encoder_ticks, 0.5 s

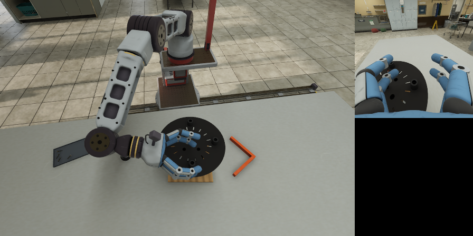R joints 23 68 47 71 96 -28, 1038 -63 238, 17 96 -24, 98 -18 -1, 81, tips 18 -52 147, 18 45 146, -18 44 146, -18 -44 146. Torso joints 380. Base. Camera 1235 -125 672, -62 6 -78, 13 99 -3
2313,2819,2587,2861,3137,1734,81,18,-52,147,18,45,146,-18,44,146,-18,-44,146,380,0,0,2048

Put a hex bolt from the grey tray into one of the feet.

2313,2819,2586,2861,3138,1734,44,18,-34,134,18,24,131,-18,23,131,-18,-23,131,380,0,-10,2048
